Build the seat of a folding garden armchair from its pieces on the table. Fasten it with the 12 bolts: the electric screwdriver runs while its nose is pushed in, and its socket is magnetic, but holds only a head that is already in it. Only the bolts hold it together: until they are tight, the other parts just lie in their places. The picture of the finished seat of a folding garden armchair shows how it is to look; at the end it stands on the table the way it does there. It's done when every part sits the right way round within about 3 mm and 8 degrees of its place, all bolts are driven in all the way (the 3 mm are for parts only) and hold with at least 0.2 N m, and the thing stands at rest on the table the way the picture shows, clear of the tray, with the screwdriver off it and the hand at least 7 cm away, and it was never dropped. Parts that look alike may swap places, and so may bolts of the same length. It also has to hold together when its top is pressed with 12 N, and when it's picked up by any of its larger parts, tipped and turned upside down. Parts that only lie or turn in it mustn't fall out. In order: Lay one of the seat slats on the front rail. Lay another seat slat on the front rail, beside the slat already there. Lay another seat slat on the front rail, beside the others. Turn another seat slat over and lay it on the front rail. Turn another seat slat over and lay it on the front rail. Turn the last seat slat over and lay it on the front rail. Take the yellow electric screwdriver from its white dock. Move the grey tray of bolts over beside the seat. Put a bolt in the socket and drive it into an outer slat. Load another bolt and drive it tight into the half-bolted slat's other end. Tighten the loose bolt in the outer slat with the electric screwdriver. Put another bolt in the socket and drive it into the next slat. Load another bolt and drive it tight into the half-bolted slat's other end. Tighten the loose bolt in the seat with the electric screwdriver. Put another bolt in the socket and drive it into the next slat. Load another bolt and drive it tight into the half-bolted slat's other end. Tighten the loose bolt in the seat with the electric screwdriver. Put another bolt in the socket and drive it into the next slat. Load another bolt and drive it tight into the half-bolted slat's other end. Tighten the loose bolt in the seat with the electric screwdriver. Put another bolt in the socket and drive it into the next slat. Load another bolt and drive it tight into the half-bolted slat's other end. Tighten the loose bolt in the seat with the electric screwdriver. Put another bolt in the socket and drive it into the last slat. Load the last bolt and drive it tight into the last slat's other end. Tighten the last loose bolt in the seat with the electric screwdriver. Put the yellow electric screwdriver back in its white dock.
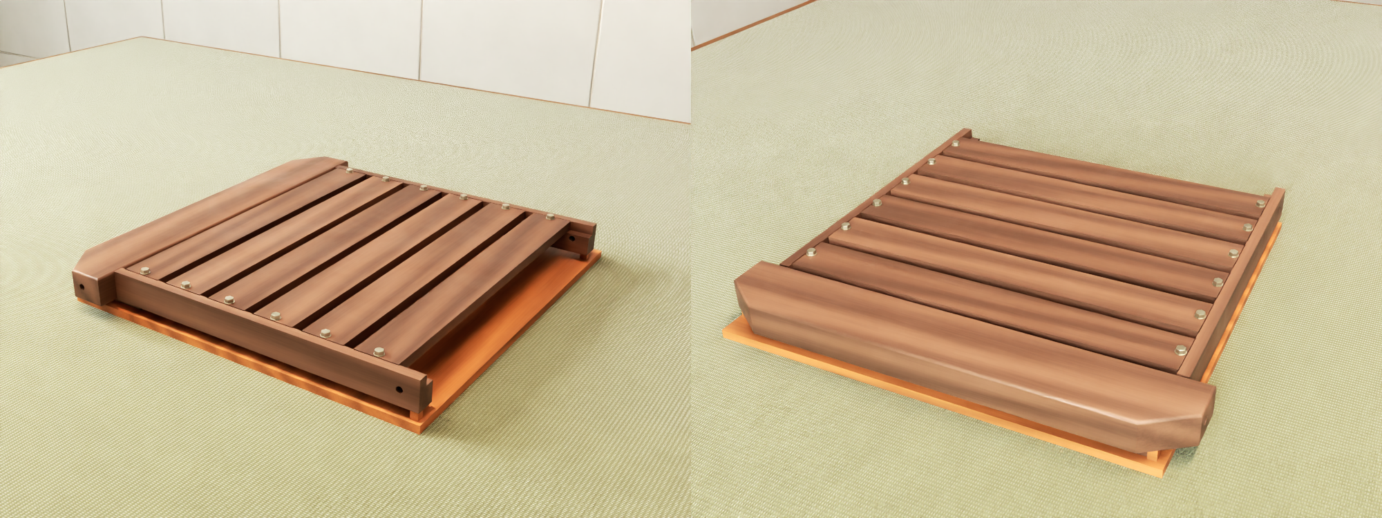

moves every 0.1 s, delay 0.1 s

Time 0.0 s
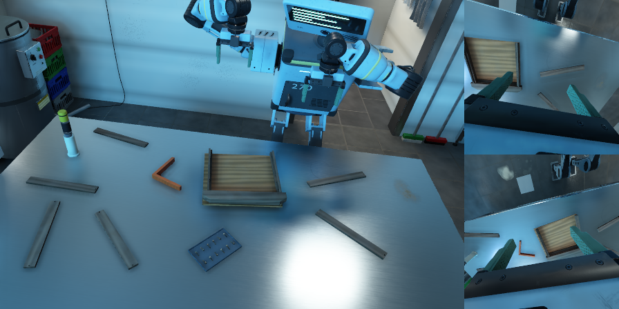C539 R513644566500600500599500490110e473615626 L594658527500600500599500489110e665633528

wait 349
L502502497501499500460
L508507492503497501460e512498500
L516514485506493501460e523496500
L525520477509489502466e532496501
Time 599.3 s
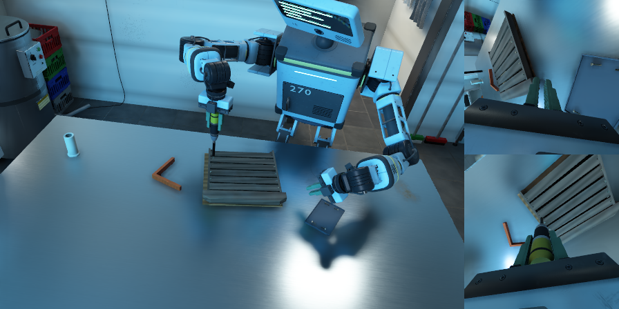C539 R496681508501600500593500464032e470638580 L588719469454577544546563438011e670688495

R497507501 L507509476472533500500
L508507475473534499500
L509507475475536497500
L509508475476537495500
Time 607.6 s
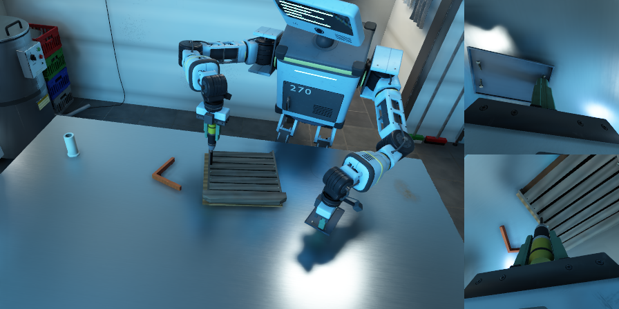C539 R496692509500600501593500464032e470642581 L597734443500600499441500419000e658676490

R500500499499500500500
R500500501
hold
R500500500
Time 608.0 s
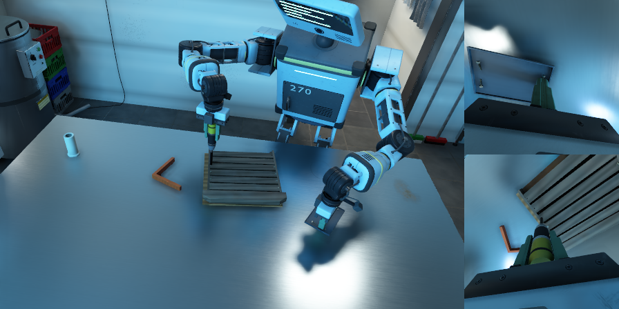C539 R496692509500600500593500464032e469642581 L597734443500600499441500419000e658676490

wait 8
R500501500
R500504500
R500506499
R500506499
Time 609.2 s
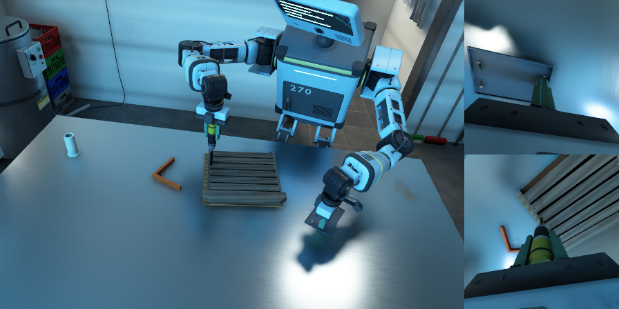C539 R496693509500600500593500464032e469643581 L597734444500600499441499419000e658676490

hold
hold
hold
R500505499
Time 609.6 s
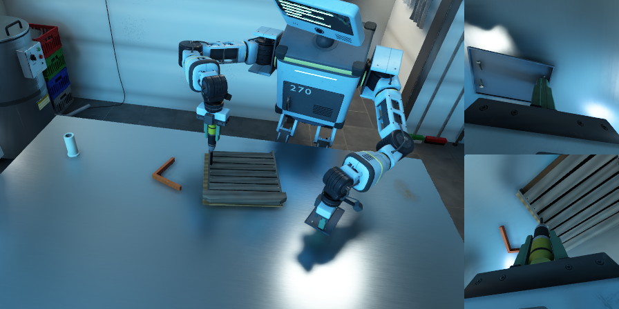C539 R496693509500600500593500464032e469643581 L597734444500600499441499419000e658676490

hold
L501505500
hold
hold
